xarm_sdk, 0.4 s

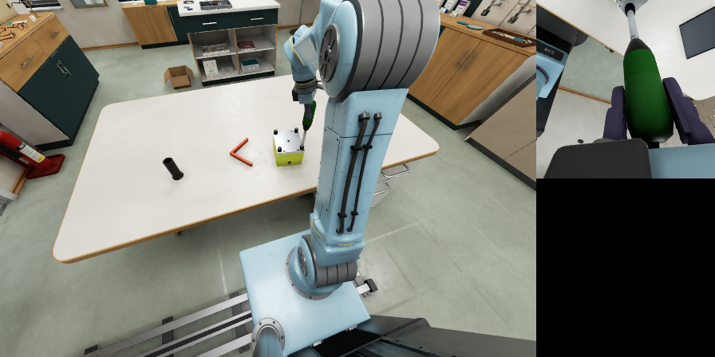R 478 -131 1034, -16 -21 -96, 80 -61 0, 36. Base. Camera 9 163 1408, 55 -17 -81, -30 -95 0
arm.set_servo_cartesian([478.3, -130.7, 1033.7, 179.9, 15.4, 52.7])
arm.set_gripper_position(431)
base.move(0.0, 0.0, 0.0)

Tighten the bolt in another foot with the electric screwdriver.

arm.set_servo_cartesian([478.2, -130.6, 1028.2, 180.0, 15.5, 52.8])
arm.set_gripper_position(0)
